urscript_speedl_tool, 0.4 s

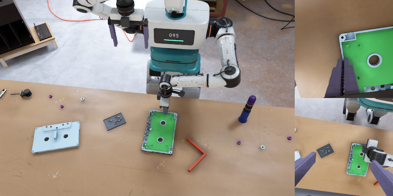R -112 724 850, 0 100 0, 99 0 -16, 128. L 41 1181 790, 0 100 -1, -18 0 -98, 3. Base. Camera 1210, -4 80 60, 100 5 0

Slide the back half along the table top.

speedl(in_tool([0.000, 0.000, 0.000, 0.00, 0.00, 0.00]), a=5) # right
rq_move(0) # right
speedl(in_tool([0.030, -0.133, 0.001, 0.00, 0.00, 0.00]), a=5) # left
rq_move(255) # left
set_base([0.000, 0.000, 0.000])
